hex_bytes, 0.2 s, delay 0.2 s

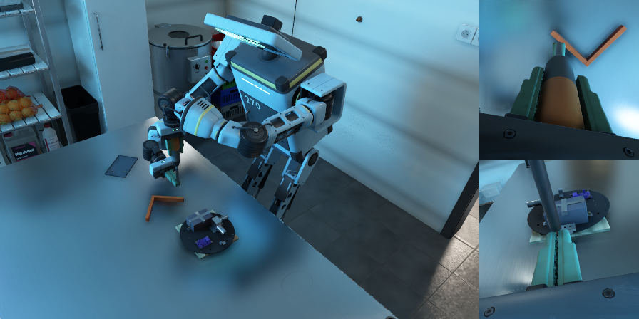R -203 1013 1183, 62 19 -76, -78 0 -63, 1. L -198 849 1174, 2 100 -1, -89 2 -46, 34. Base. Camera 1113, 3 60 80, 100 -5 0

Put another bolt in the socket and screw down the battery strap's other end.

7FB803801800800800DC1800800800800800800FFF800800800
